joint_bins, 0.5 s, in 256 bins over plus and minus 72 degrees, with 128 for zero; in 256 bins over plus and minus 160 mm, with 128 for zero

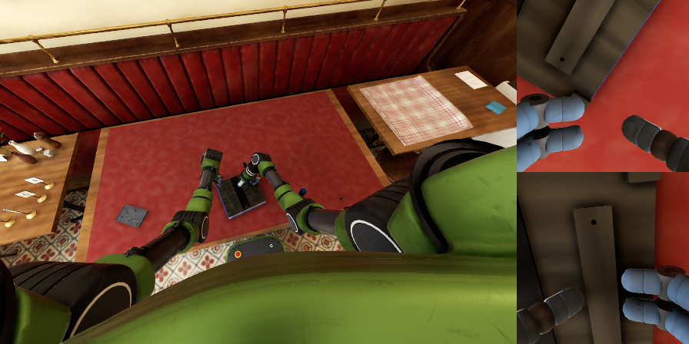R joints -13 10 67 41 -80 83, 484 -54 795, -1 0 -100, 21 -98 0, 26, tips 0 -22 130, 12 21 131, -12 21 130. L joints -15 19 60 -23 -111 -37, 506 147 824, 0 -1 -100, -64 77 -1, 26, tips 0 22 130, 12 -21 130, -12 -21 130. Torso joints 752. Base. Camera 95 -14 1737, 43 -10 -90, -23 -97 0

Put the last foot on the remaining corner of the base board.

142 114 159 126 111 134 72 128 126 128 128 130 128 128 130 128 128 128 128 128 128 128 52 128 128 128 128 128 128 128 128 128 128 128 128 128
